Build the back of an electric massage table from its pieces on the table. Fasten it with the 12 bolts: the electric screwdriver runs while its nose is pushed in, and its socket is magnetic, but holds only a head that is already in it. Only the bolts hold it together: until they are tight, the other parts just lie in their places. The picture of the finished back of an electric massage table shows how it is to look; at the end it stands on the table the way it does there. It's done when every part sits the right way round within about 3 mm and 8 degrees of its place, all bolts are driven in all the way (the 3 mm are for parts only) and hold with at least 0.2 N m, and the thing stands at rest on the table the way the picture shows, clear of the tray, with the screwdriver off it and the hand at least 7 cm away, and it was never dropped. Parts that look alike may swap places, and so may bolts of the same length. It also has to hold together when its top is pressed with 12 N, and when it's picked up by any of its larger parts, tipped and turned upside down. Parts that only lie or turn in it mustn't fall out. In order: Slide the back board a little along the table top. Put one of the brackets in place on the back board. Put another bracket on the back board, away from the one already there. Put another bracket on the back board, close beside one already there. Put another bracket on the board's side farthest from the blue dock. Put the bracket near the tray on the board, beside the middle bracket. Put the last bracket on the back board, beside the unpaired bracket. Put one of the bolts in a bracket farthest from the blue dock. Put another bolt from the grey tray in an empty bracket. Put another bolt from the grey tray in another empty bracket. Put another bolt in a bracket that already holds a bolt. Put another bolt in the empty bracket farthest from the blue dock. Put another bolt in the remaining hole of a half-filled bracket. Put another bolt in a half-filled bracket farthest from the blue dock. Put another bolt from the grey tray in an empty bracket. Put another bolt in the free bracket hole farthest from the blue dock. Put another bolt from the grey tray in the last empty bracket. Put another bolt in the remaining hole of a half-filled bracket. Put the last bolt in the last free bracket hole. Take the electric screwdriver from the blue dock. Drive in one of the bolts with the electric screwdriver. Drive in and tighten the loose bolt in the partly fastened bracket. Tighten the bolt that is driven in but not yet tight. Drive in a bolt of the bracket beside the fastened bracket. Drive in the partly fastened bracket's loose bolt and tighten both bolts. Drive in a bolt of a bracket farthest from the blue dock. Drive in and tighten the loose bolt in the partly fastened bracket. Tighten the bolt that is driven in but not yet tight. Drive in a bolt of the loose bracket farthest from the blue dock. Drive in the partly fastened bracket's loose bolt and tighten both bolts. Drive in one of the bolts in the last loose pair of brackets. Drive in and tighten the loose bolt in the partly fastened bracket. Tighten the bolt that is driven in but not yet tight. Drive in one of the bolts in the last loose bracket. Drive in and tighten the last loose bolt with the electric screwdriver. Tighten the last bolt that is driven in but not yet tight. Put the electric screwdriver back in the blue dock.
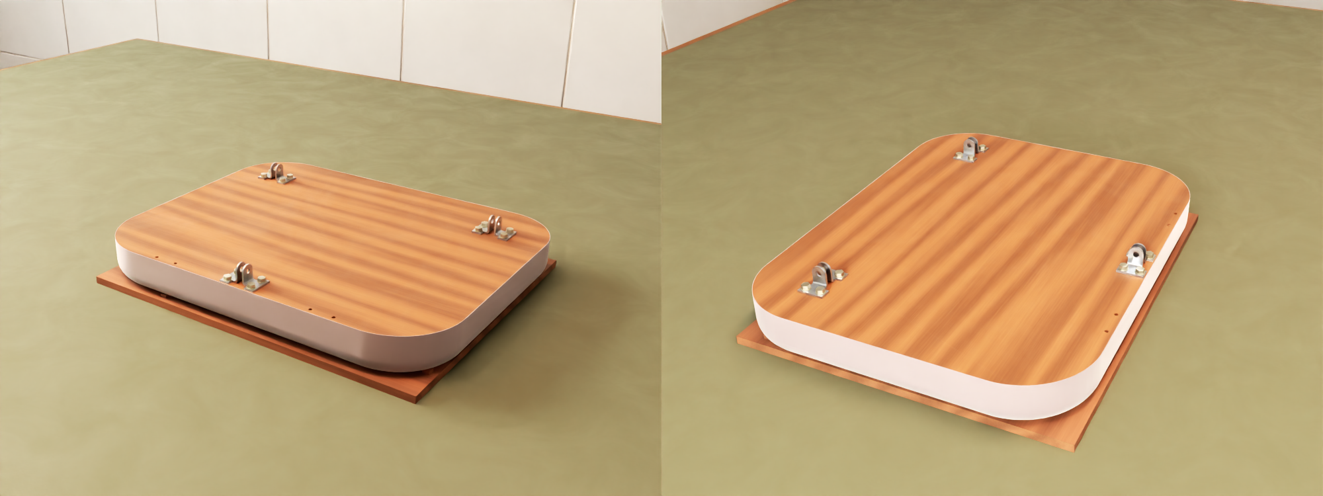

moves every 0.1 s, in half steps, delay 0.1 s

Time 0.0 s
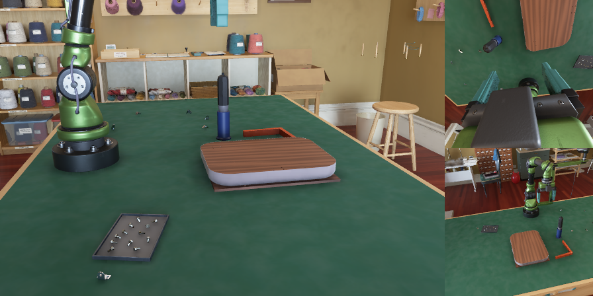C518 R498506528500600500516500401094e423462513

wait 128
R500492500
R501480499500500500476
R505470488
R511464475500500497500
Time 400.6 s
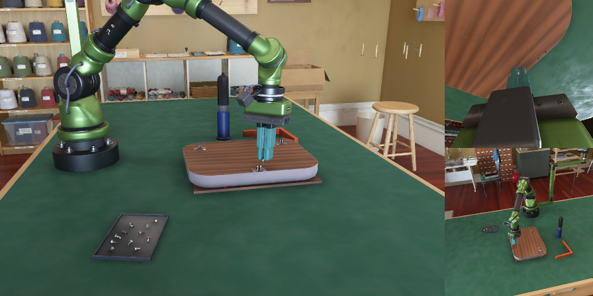C518 R523577468496600492587500450005e461483495

R501508501
R501508501
R500508500
R499506501
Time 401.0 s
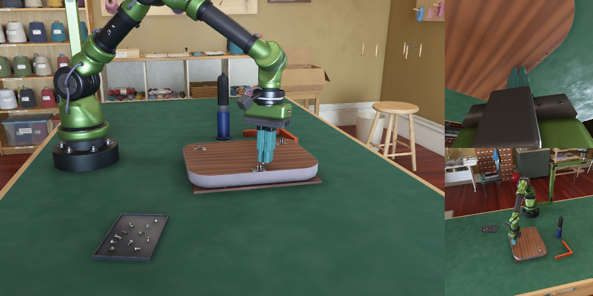C518 R523579468496600492587500450005e461484494

R499504501
R500504503
hold
R501502501
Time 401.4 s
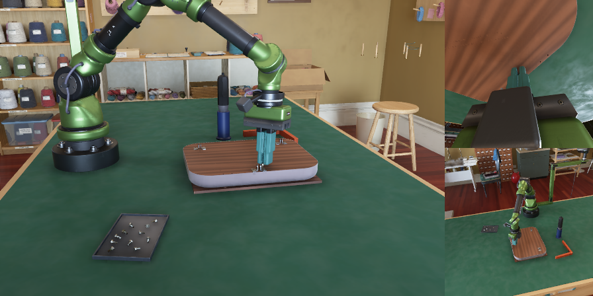C518 R523580468496600492587500450005e461484495

R500504500
hold
R500504500
hold
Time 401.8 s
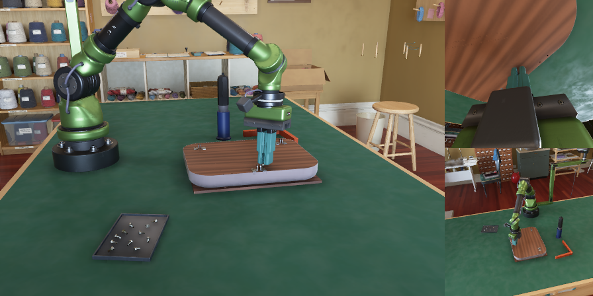C518 R524580468496600492587499450005e462484495

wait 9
R499504499
R498504496
hold
R501502499
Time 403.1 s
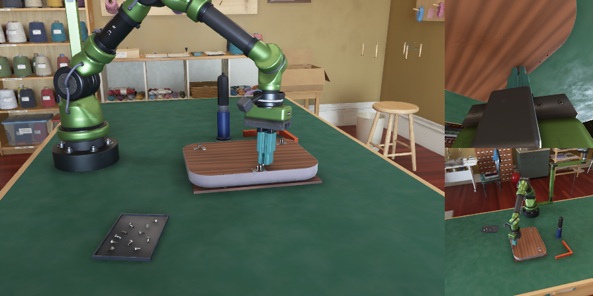C518 R523580468496600492587500450005e462485494

R501500501
R499500504
R496500502
hold
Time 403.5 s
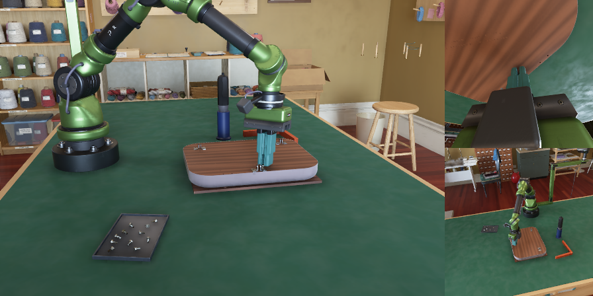C518 R523580468496600492587500450005e462484494

R501500496
R503500497
R504500501
R502500504
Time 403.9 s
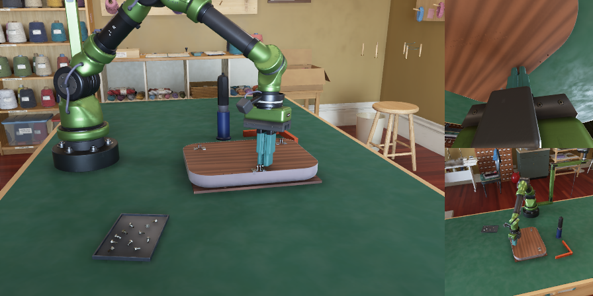C518 R523580468496600492587500450005e462485494

R499500504
R496500502
R497498497
hold
